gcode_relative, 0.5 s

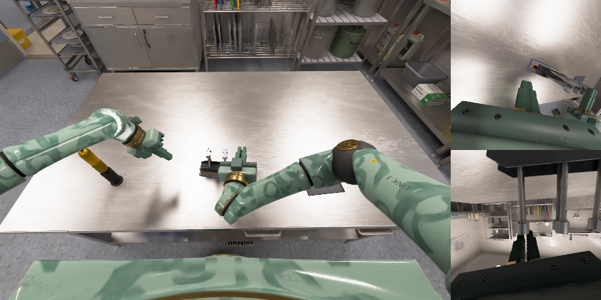R 463 -57 933, 96 -19 -19, 15 97 -18, 6. L 460 203 902, 5 -50 -86, 9 -86 50, 0. Base. Head 0 55. Camera 117 0 1431, 57 0 -82, 0 -100 0

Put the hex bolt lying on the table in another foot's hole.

T1 G91 G1 X-0.6 Y0.1 Z0.5 A0.0 B0.0 C0.0 S20.8
T2 G91 G1 X0.0 Y0.0 Z0.0 A0.0 B0.0 C0.0 S0.3
